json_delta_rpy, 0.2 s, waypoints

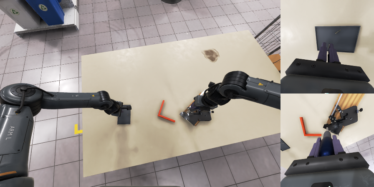R 385 -325 234, 1 -1 -100, -18 -98 1, 35. L 410 138 51, 15 -13 -98, -97 18 -17, 11. Base. Head 0 69. Camera 216 0 888, 36 0 -93, 0 -100 0

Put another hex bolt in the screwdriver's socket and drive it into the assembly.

{"right": {"position": {"x": -3.4, "y": -41.4, "z": -5.1}, "rotation": {"roll": 0.1, "pitch": 0.0, "yaw": -3.0}, "grip": 0.00}, "left": {"position": {"x": 2.1, "y": 10.2, "z": -3.7}, "rotation": {"roll": 11.7, "pitch": 3.3, "yaw": -2.4}, "grip": 0.15}, "head": {"pan": 0.1, "tilt": 0.0}}
